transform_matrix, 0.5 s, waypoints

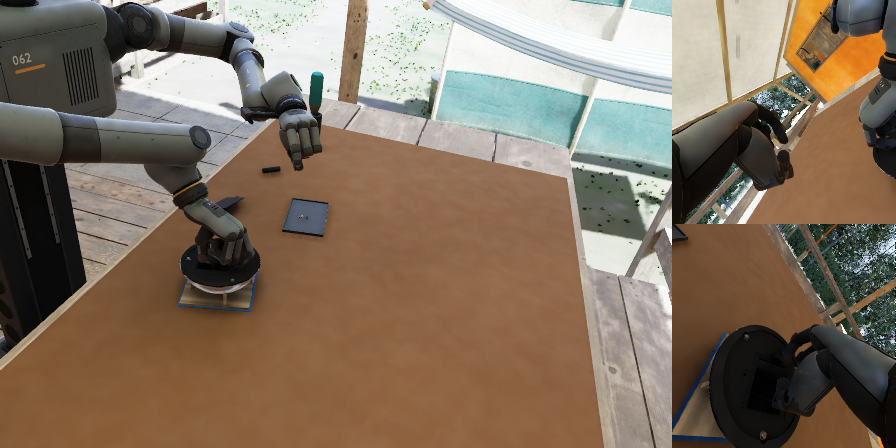R 546 -24 827, 13 -24 -96, 97 25 7, 9, tips 17 28 108, 25 63 109, 6 44 65, -13 42 58. L 598 148 984, 53 -39 -75, -51 56 -65, 1, tips 17 -34 108, 25 -59 109, 6 -44 75, -13 -40 67. Base. Camera 1069 -657 1478, -36 76 -55, 87 49 10
right matrix: -0.219 0.967 0.132 0.546 0.940 0.245 -0.236 -0.024 -0.261 0.072 -0.963 0.827; gripper: 0.009; thumb: 0.017 0.028 0.108; index: 0.025 0.063 0.109; middle: 0.006 0.044 0.065; ring: -0.013 0.042 0.058
left matrix: -0.675 -0.512 0.531 0.598 -0.731 0.563 -0.387 0.148 -0.101 -0.649 -0.754 0.984; gripper: 0.001; thumb: 0.017 -0.034 0.108; index: 0.025 -0.059 0.109; middle: 0.006 -0.044 0.075; ring: -0.013 -0.040 0.067
base: 0.000 0.000 0.000

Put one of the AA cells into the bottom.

right matrix: -0.219 0.967 0.133 0.548 0.940 0.246 -0.237 -0.028 -0.262 0.073 -0.962 0.833; gripper: 0.012; thumb: 0.017 0.027 0.108; index: 0.026 0.068 0.109; middle: 0.006 0.044 0.074; ring: -0.013 0.040 0.066
